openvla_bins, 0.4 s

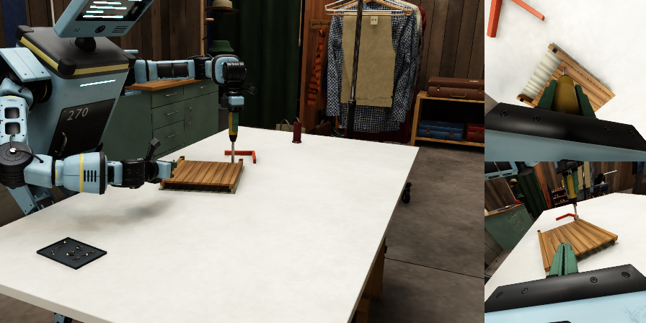R -228 11 1534, 41 -10 91, 91 14 -40, 2. L -34 -129 1772, -1 96 29, 31 28 -91, 34. Base. Camera 1328, 2 -96 -29

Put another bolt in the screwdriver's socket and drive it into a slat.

128 128 128 128 128 128 0 127 114 121 128 128 128 57 128 128 128
